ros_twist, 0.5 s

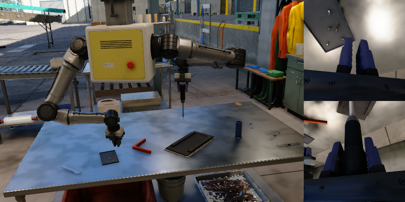R 278 -273 344, -25 0 -97, 0 -100 0, 35. L 5 76 108, 23 -3 -97, -10 -100 0, 11. Base. Camera -1381 -434 819, 93 20 -31, 19 -98 -5

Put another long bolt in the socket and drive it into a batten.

right_twist: {linear: {x: 0.000, y: 0.000, z: 0.000}, angular: {x: 0.00, y: 0.00, z: 0.00}}
right_gripper: {position: 0.000}
left_twist: {linear: {x: 0.000, y: 0.000, z: 0.000}, angular: {x: 0.00, y: 0.00, z: 0.00}}
left_gripper: {position: 0.011}
cmd_vel: {linear: {x: -0.011, y: 0.030}, angular: {z: -0.310}}
